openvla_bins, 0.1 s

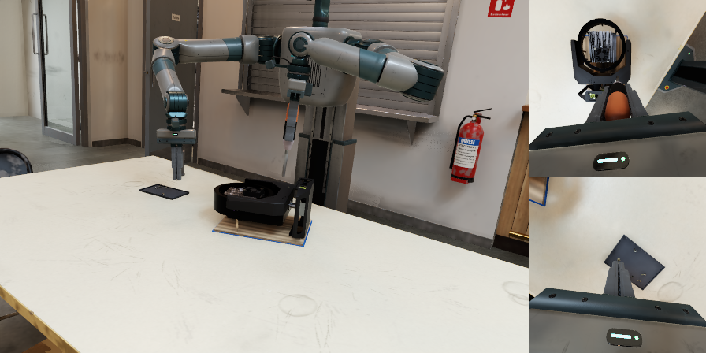R -307 1 1500, -2 98 19, -100 -2 -1, 2. L 73 -122 1261, -13 95 29, 8 -28 96, 35. Base. Camera 475, 8 -96 -26

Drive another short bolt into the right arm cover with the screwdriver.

126 120 125 120 110 116 0 112 121 133 135 127 135 51 128 128 128
